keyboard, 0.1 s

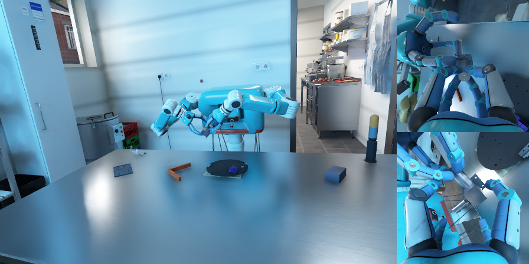R 1 291 1252, 80 60 2, -53 69 48, 104, tips 0 -59 123, 58 0 123, 0 59 123, -58 0 123. L 38 277 1198, -58 66 48, 74 18 65, 13, tips 0 16 122, 11 0 122, 0 -11 122, -15 0 123. Base. Camera 483, -2 24 97, 100 9 0

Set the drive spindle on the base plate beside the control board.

R> thumb 0 0 -1 L> x13 middle 0 0 1
